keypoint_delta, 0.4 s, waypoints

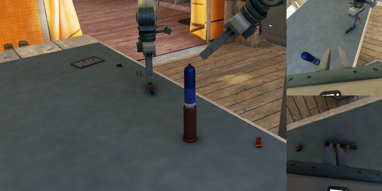R -8 537 1314, -1 100 0, 8 0 -100, 12. L 173 332 995, -61 71 35, 50 0 87, 26. Base. Camera 573, -3 42 91, 100 6 0

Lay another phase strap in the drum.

R500502500499501515502501485 L499500499502500502502501502 B499500500
